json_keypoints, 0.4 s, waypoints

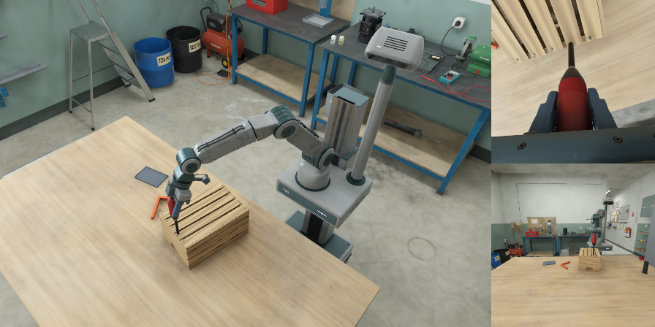R 701 -207 316, 32 -13 -94, 38 92 1, 37. Base. Camera 1181 545 1351, -56 -48 -68, -66 75 2
{"arm": {"points": [662.3, -191.2, 428.4, 690.0, -232.8, 315.7, 711.8, -180.6, 316.0]}, "base": [0.0, 0.0, 0.000]}

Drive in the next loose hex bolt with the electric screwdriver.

{"arm": {"points": [663.7, -191.5, 422.1, 692.5, -228.7, 309.3, 710.4, -185.7, 309.3]}}
